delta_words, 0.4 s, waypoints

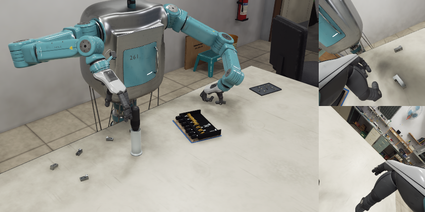R -137 555 987, 0 100 0, 67 0 -74, 96, tips 15 -12 123, 21 106 124, 4 106 125. L 261 805 1500, 8 98 18, 91 0 -42, 20, tips 17 -23 107, 17 -73 107, 6 -43 74. Base. Camera 823, 0 48 88, 100 0 0

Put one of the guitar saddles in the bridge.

R right 0 tipaway 0t500500500 L right 49 down 3 away 28 tipaway 24 cw 2 tipright 12 open 3t500502499i500499500m500500500 B500500500
